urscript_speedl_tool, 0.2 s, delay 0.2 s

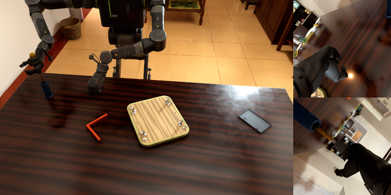R -662 711 993, -72 8 -69, 70 12 -71, 50, tips 15 12 125, 23 78 125, 6 76 126, -10 39 73, -22 36 71. L -297 863 959, 0 100 0, 57 0 82, 13, tips 18 -27 106, 17 -67 108, 6 -43 74, -10 -41 66, -21 -39 59. Base. Camera 943, -1 68 73, 100 1 0

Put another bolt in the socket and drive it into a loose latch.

speedl(in_tool([-0.085, -0.011, -0.006, 0.00, 0.00, 0.00]), a=5) # right
rq_move(197) # right
set_thumb([0.000, 0.033, 0.000]) # right
set_index([0.000, -0.005, 0.001]) # right
set_middle([0.000, -0.031, 0.000]) # right
set_ring([0.000, 0.000, 0.000]) # right
set_little([0.000, 0.000, 0.000]) # right
speedl(in_tool([0.000, 0.000, 0.000, 0.00, 0.00, 0.00]), a=5) # left
rq_move(220) # left
set_thumb([0.000, 0.000, 0.000]) # left
set_index([0.000, 0.000, 0.000]) # left
set_middle([0.000, 0.000, 0.000]) # left
set_ring([0.000, 0.000, 0.000]) # left
set_little([0.000, 0.000, 0.000]) # left
set_base([0.000, 0.000, 0.00])
